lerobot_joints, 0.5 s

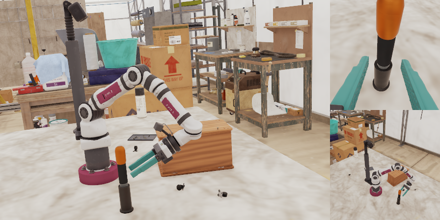R joints 48 54 83 -77 116 -67, 100 -338 140, -88 6 -47, 7 100 0, 52. Camera -60 -1504 608, 23 95 -22, 96 -25 -8
{"j1.pos": 48.4, "j2.pos": 54.5, "j3.pos": 83.0, "j4.pos": -76.8, "j5.pos": 116.1, "j6.pos": -67.0, "grip.pos": 65}

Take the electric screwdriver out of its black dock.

{"j1.pos": 50.6, "j2.pos": 54.0, "j3.pos": 88.0, "j4.pos": -75.1, "j5.pos": 109.9, "j6.pos": -61.9, "grip.pos": 55}
